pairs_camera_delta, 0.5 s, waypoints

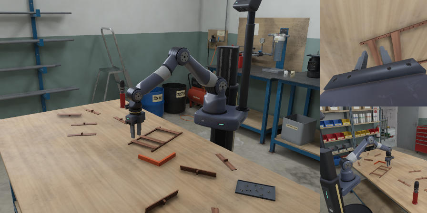R -130 152 1544, 0 95 30, 59 -24 77, 39. Base. Camera 660, 0 -95 -30

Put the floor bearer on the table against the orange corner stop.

position x=+80 y=-13 z=+27 rotation rx=+0.0 ry=-1.4 rz=-0.2
